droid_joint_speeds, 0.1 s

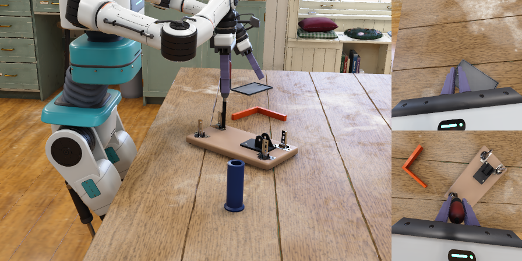R joints 77 30 -73 107 -101 103 79, 431 -107 161, 5 -2 -100, -9 -100 2, 33. L joints 46 72 -60 93 -117 50 -152, 547 463 46, 50 2 -87, 6 -100 1, 11. Torso joints 345. Base. Camera 485 -1640 619, -9 93 -36, 100 10 1

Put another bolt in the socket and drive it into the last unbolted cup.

[0.00, 0.00, 0.00, 0.00, 0.00, 0.00, 0.00, 1.00, 0.00, 0.00, 0.00, 0.00, 0.00, 0.00, 0.00, 0.92, 0.000, 0.000, 0.000, 0.00]
